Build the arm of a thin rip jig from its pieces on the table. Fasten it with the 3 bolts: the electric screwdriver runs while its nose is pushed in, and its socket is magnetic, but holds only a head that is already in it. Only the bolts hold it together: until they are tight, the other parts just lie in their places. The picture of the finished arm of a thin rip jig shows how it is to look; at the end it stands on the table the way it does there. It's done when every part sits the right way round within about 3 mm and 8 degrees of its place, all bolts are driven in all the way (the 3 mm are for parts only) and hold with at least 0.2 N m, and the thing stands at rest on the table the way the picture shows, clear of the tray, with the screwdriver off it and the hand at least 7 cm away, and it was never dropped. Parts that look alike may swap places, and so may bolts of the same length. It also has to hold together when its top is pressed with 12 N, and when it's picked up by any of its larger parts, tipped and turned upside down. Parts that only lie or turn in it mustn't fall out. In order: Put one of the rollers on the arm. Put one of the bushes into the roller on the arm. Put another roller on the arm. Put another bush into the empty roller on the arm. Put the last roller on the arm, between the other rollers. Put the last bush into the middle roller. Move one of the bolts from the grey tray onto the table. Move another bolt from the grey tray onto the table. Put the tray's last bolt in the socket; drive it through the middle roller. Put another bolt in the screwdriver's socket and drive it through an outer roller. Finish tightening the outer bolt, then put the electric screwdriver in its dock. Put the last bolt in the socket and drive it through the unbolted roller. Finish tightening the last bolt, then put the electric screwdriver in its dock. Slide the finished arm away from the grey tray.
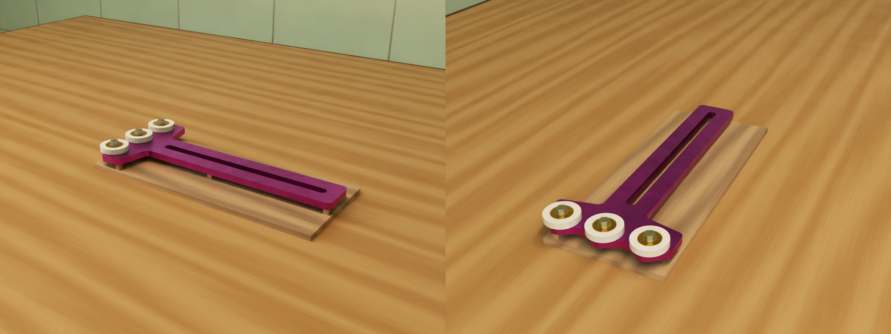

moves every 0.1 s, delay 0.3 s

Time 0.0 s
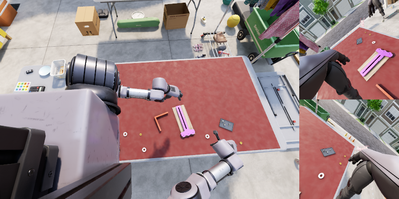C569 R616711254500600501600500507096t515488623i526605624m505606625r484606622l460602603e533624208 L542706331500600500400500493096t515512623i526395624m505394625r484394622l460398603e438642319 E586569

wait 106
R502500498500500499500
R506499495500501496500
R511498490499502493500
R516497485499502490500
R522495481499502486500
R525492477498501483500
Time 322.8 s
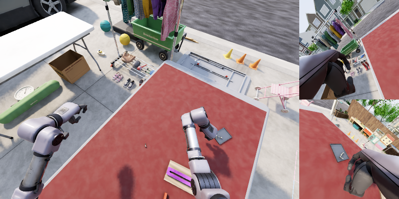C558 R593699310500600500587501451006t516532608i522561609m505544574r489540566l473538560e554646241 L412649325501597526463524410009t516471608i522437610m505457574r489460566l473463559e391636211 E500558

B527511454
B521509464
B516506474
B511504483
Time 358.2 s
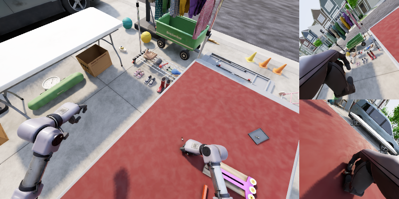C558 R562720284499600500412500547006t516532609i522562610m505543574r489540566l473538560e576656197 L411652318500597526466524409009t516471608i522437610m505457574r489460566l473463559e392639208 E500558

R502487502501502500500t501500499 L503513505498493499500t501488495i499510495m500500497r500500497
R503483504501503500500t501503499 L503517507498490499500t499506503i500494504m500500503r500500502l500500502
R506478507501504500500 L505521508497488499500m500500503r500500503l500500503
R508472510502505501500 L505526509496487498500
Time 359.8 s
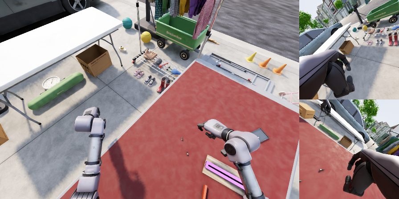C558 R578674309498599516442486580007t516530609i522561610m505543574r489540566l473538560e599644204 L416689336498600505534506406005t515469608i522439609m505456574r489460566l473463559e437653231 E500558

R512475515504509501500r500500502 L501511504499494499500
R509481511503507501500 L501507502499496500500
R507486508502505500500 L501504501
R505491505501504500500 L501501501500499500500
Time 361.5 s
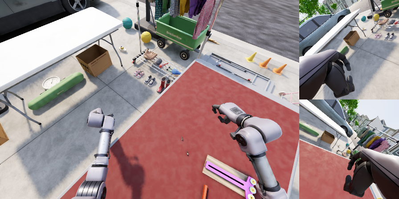C558 R588651322500597526466476591006t516531608i522561609m505543574r489540566l473538560e607638212 L418700340500600500552500415005t515469608i522439609m505456574r489460566l473463559e442650238 E500558

B504464466
B505458460
B505452453
B505446448
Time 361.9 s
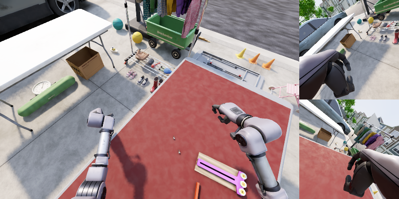C558 R594654318500597526467476591006t516531608i522561609m505543574r489540566l473538560e609640209 L424702338500600500551500414005t515469608i522439609m505456574r489460566l473463559e445653235 E500558

B505442443
B505438439
B506435437
B506431434
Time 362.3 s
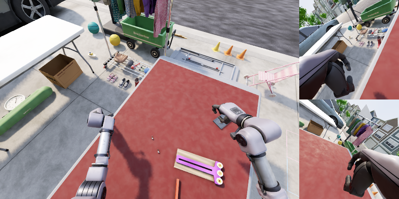C558 R595650319500597526468476591006t516531608i522561609m505543574r489540566l473538560e609636211 L425699340500600500551500414005t515469608i522439609m505456574r489460566l473463559e444649236 E500558

B506429432
B505430432
B505431432
B505433435
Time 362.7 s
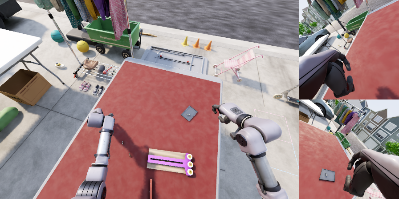C558 R599648316500597526467476591006t516531608i522561609m505543574r489540566l473538560e612635208 L428697336500600500551500414005t515469608i522439609m505456574r489460566l473463559e447647232 E500558

B506436438
B506439441
B505442444
B505447449
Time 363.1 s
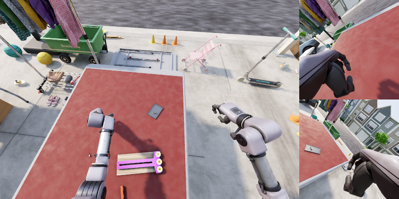C558 R599648313500597526468476592006t516531608i522561609m505543574r489540566l473538560e612635204 L429697334500600500551500414005t515469608i522439609m505456574r489460566l473463559e447648230 E500558

B504454455
B504460461
B504467468
B503475475
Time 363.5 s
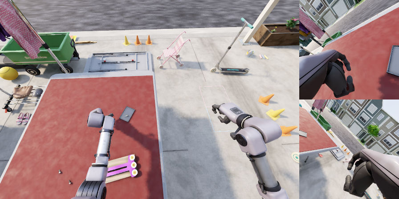C559 R592649315500597526467476591006t516531608i522561609m505543574r489540566l473538560e606635206 L422698334500600500551500414005t515469608i522439609m505456574r489460566l473463559e441648231 E500558

B502483483
B501491491
hold
hold
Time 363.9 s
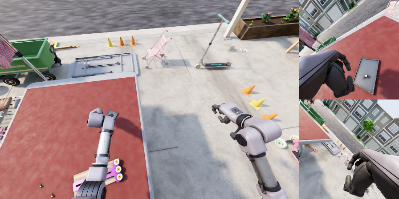C558 R590647319500597526466476591006t516531608i522561609m505543574r489540566l473538560e607634209 L420697337500600500552500415005t515469608i522439609m505456574r489460566l473463559e442647235 E500558

hold
hold
hold
hold
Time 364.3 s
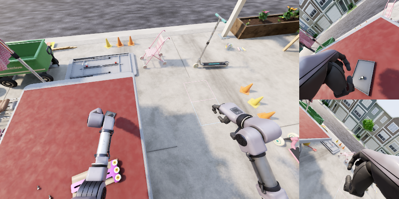C557 R589650321500597526466476591006t516531608i522561609m505543574r489540566l473538560e609637211 L419699338500600500553500415005t515469608i522439609m505456574r489460566l473463559e444649237 E500558

hold
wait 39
L500502500
L500507501500499500500
L500513501500498500500
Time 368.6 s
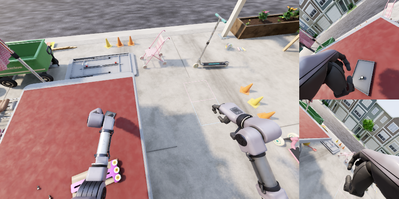C557 R590650321500597526466476591006t516531608i522561609m505543574r489540566l473538560e609637211 L419699338500600500553500415005t515469608i522439609m505456574r489460566l473463559e444649237 E500558

L501520502500497500500
L501523502500496500500
L501523502500496500500
L500519501
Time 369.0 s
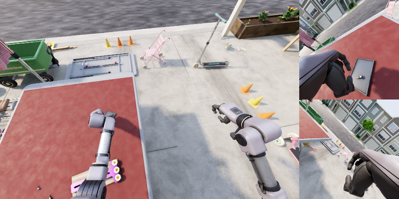C557 R590650321500597526466476591006t516531608i522561609m505543574r489540566l473538560e608637211 L419703339500600500554500416005t515469608i522439609m505456574r489460566l473463559e444649237 E500558

L500514500
L500508500
L500504500501499500500
L500502500
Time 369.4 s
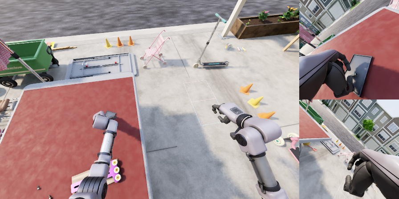C557 R590650321500597526466476591006t516531608i522561609m505543574r489540566l473538560e608637211 L420713339500600500558499418005t515469608i522439609m505456574r489460566l473463559e445648240 E500558

L500502500500500500500
hold
hold
hold
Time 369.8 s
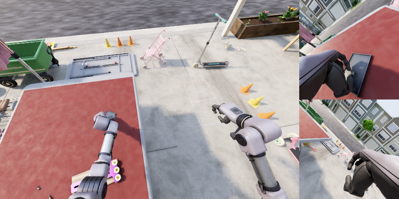C557 R590650321500597526466476591006t516531608i522561609m505543574r489540566l473538560e608637211 L420714339500600500558500419005t515469608i522439609m505456574r489460566l473463559e445648240 E500558

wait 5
L500502500
L500503500
L500504500
L500505499
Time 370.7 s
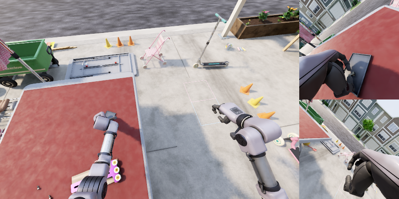C557 R590650321500597526466476591006t516531608i522561609m505543574r489540566l473538560e609637211 L420714340500600500558500419005t515469608i522439609m505456574r489460566l473463559e445648241 E500558

L500505499
L500504500
L500500500
hold
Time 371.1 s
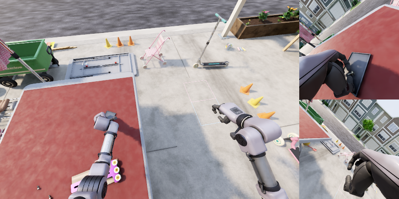C557 R590650321500597526466476591006t516531608i522561609m505543574r489540566l473538560e609637211 L420716339500600500558500419005t515469608i522439609m505456574r489460566l473463559e445647241 E500558

Li500499500
hold
hold
hold
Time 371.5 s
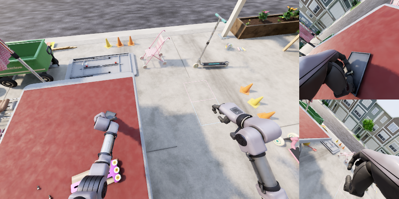C557 R590650321500597526466476591006t516531608i522561609m505543574r489540566l473538560e608637211 L420717339500600500558500419005t515468608i522439609m505456574r489460566l473463559e445647241 E500558

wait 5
Lt500499501
hold
hold
hold
hold
Lt500501500
hold
L500501500
L500502501t500499500i500501500
Lt500496500i500505500
hold
Li500504500
Lt500498500i500504500
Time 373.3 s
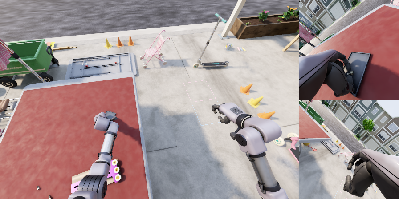C557 R590650321500597526466476591006t516531608i522561609m505543574r489540566l473538560e609637211 L420717340500600500558500419004t515467608i522439609m505456574r489460566l473463559e445647241 E500558

Lt500498500i500504500
Lt500497501i500504501
Lt500497501i500504501
Lt500501500i500500499
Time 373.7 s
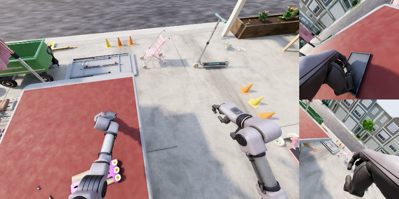C557 R590650321500597526466476591006t516531608i522561609m505543574r489540566l473538560e608637211 L420717340500600500558500419000t516463608i522445609m505456574r489460566l473463559e445647241 E500558

Lt501498498i500502497m500500498r500500498l500500499
Lt501497498i500503497m500500497r500500497l500500497
Lm500500497
Li500504499m500500497r500500497l500500497
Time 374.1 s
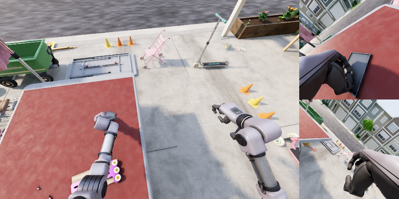C557 R590650321500597526466476591006t516531608i522561609m505543574r489540566l473538560e609637211 L420717340500600500558500419000t515462608i521447609m505456574r489460566l473463559e445647241 E500558

Lm500500497r500500497l500500498
Li500503499m500500497l500500498
Lm500500497r500500497l500500498
Lm500500497r500499498l500499498
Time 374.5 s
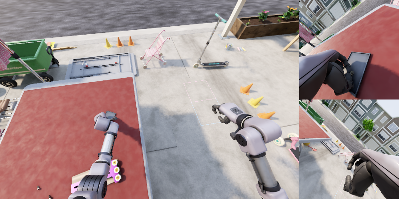C557 R590650321500597526466476591006t516531608i522561609m505543574r489540566l473538560e609637211 L420717340500600500558500419000t516462607i521448609m505456570r489460562l473462556e445647241 E500558

hold
Lt500497499r500499499l500499499
Lm500500501r500499500l500499500
Lr500500501l500500501
Lm500500502r500500502
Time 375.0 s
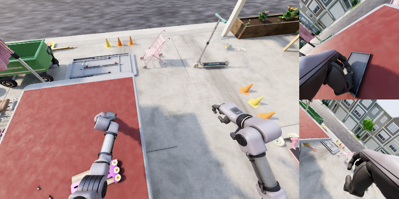C557 R590650321500597526466476591006t516531608i522561609m505543574r489540566l473538560e609637211 L420717340500600500558500419000t516462607i521448609m505456566r488459559l473462553e445647241 E500558

Ll500500501
Ll500500501
Lm500500501
hold
hold
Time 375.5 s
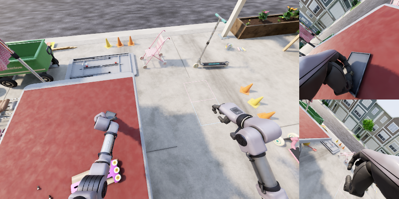C557 R590650321500597526466476591006t516531608i522561609m505543574r489540566l473538560e609637211 L420717340500600500558500419000t515462607i521448609m505456568r488458560l473461555e445647241 E500558

hold
hold
hold
Lt501497499
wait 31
R500500499499500500500 L500500499
R499499499498499500500 L500498499
R497497498497498500500 L500495500
R496496496495498500500 L501492501i500503498
R495495495493498499500 L500487500500501501500t501497499i500504498
R494494495492497499500 L499483498500503501500t501496499
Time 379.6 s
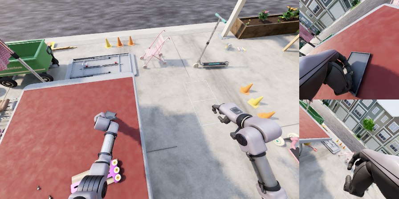C557 R589650321500597524465477591006t516531608i522561609m505543574r489540566l473538560e609637212 L420717339500600500558500419000t515462607i521448609m505456568r488458560l473461555e445647241 E500558

R493493495492496500500 L498479497501505501500m500500499
R493493495491496500500 L497475496502507501500t501495498i499505497r500500499l500500499
R494494495492496500500 L497472494502509501500t501494498i499506496m500500498
R495495496493497500500 L496470492503511501500i499507495r500500498
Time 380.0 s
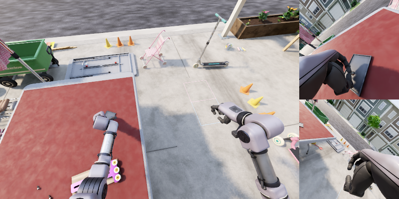C557 R587648318500599515462486591006t516531608i522561609m505543574r489540566l473538560e608637216 L420711339499600500557501418000t515461608i521448609m505456568r488458560l473461555e445648239 E500558

R497497496494498500500 L495468491503514501500t502493497m500499498l500499499
R498498498496499500500 L494467490503516502500i499508495m500499498r500499498l500499498
R498499499 L494466490504516502500i499509494
L494466490504516502500t502492496m500500498
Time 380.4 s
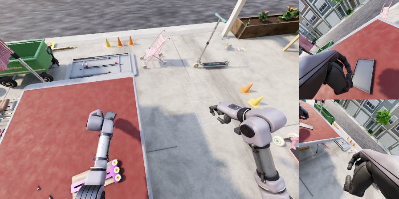C557 R585645316499600504457496590006t516531608i522561609m505543574r489540566l473538560e606636222 L418699337498600504545505411000t515461608i521448609m505456567r488458559l473461554e443651232 E500558

L494466490504516501500r500500499l500499499
L494467490504516501500
L494466489503516502500t502494497i499507495
L494466489503516502500t502497499i500504497m500500501r500500501l500501501
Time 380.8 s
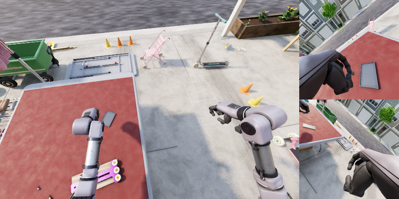C557 R584645315499600500456500590006t516531608i522561609m505543574r489540566l473538560e606636224 L416684332496599511522512403000t515460608i521448609m505455564r488457557l472460552e435653224 E500558

L494467490504516501500m500500503r500501502l500501502
L493467490504516501500r500501503l500501503
L494470491503515501500m500501503l500501502
L495474493503513501500r500500502
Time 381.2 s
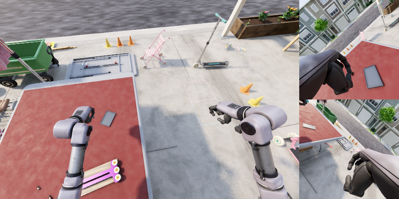C557 R584645315499600500456500590006t516531608i522561609m505543574r489540566l473538560e606636224 L413669328496598518498518402000t515460608i521449609m505455564r488458557l472460551e421651219 E500558

L496478494502510501500
L496483495501508500500m500500501l500500501
L497488497501506500500
L497492498501504500500
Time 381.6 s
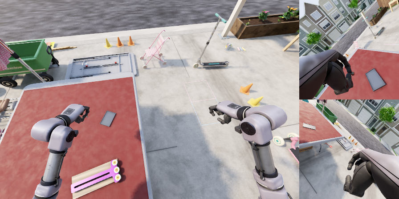C557 R584645315499600500456499590006t516531608i522561609m505543574r489540566l473538560e606636224 L411656324498597524475523406000t515461608i521448610m505456567r488459560l473461554e402644215 E500558

L499496499
hold
hold
hold
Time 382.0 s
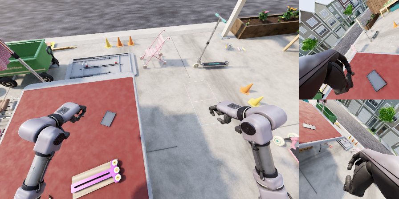C557 R584645315499600500456499590006t516531608i522561609m505543574r489540566l473538560e606636224 L410650322500597526466524409000t515461608i521448610m505456568r488458560l473461555e392638213 E500558

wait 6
Lt502497499
Li500505497
hold
Lt501496498i499506496
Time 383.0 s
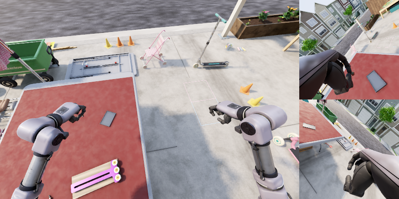C557 R584645315499600500456499590006t516531608i522561609m505543574r489540566l473538560e606637224 L410650322500597526466524409000t515461608i521448610m505456568r488458560l473461555e391637213 E500558

Lt501495498m500500499r500500499l500500499
Li499507495m500500498l500500498
Lt502494497m500499498r500500498 B499500500
Lt502493497i499508495m500499498l500499498 B496502499
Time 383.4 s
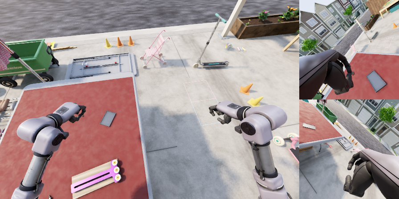C557 R584645315499600500456499590006t516531608i522561609m505543574r489540566l473538560e606637224 L410650322500597526466524409000t516461608i521448610m505456568r488458560l473461555e391637213 E500558

Li499509494m500499498r500499498 B491505498
Lt502492496m500500498r500499498 B485507497
Lm500500498l500500499 B480510495
B475512494
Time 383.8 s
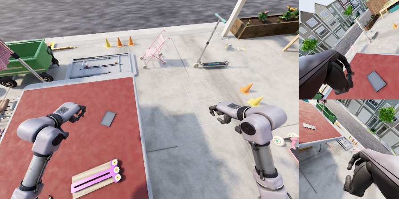C557 R584645315499600500456499590006t516531608i522561609m505543574r489540566l473538560e605637224 L410650322500597526466524409000t515461608i521448610m505456566r488458559l473461553e391637212 E500558

Lr500500499 B471514493
Lm500500499l500499499 B466517492
B462519492
B457521491
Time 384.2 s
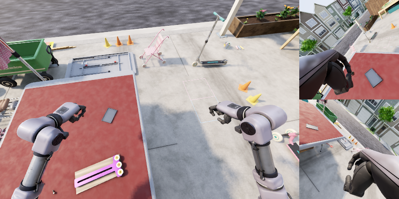C558 R586646309499600500456500590006t516531608i522561609m505543574r489540566l473538560e607637218 L412651316500597526466524409000t515461608i521449610m505455564r488457557l472460552e393638207 E500558

B454523489
B451525488
B447527488
B444528487
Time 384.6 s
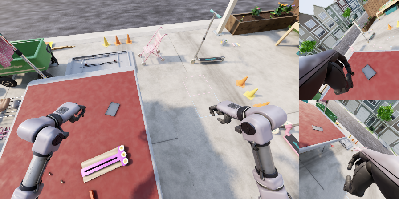C558 R580645312499600500456499590006t516531608i522561609m505543574r489540566l473538560e602637221 L406650319500597526466524409000t515461608i521449610m505455563r488458556l472459551e388638209 E500558

B443529487
B439531486
B437532485
B436532485
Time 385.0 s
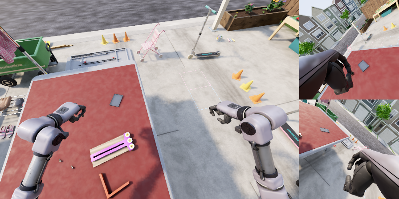C558 R581646309499600500456500590006t516531608i522561609m505543574r489540566l473538560e603637219 L407651316500597526466524409000t515461608i521449610m505455563r488458556l472459551e389638207 E500558

B436532485
B436532485
Lt503492496 B435533485
B435533485
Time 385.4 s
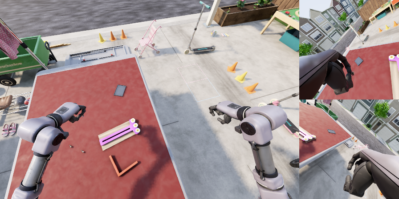C559 R586648306499600500456500590006t516531608i522561609m505543574r489540566l473538560e608639215 L412653313500597526466524409000t515461608i521449609m505455563r488458556l472459551e394640203 E500558

B435533485
B437531486
B438530486
B439530486
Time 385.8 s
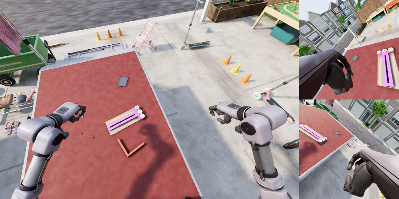C559 R581647308499600500457499590006t516531608i522561609m505543574r489540566l473538560e602638217 L407652316500597526465524409000t515461608i521449609m505455563r488458556l472459551e387639207 E500558

B442530486
B445528487
B447527488
B451525489
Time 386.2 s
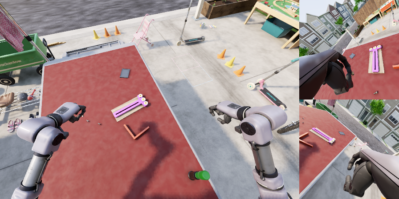C558 R586644310499600500455500589006t516531608i522561609m505543574r489540566l473538560e609635220 L412649316500597526467524409000t515461608i521449609m505455563r488458556l472459551e394636206 E500558

B455522490
B459520490
Li499509493 B462519491
B467516493
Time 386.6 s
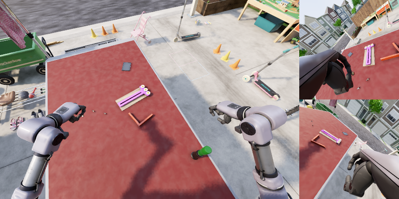C557 R587646311499600500456500590006t516531608i522561609m505543574r489540566l473538560e609638220 L413651317500597526466524409000t515461608i521449609m505455563r488458556l472459551e394639208 E500558

B472514494
B476512494
B481509495
B486507497
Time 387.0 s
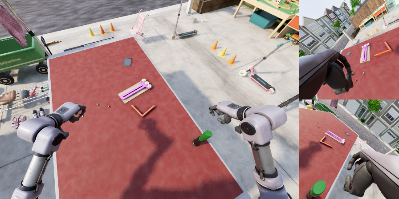C558 R586643314499600500456499590006t516531608i522561609m505543574r489540566l473538560e608635223 L412648321500597526466524409000t515461608i521449609m505455563r488458556l472459551e394636211 E500558

B492504498
hold
hold
hold
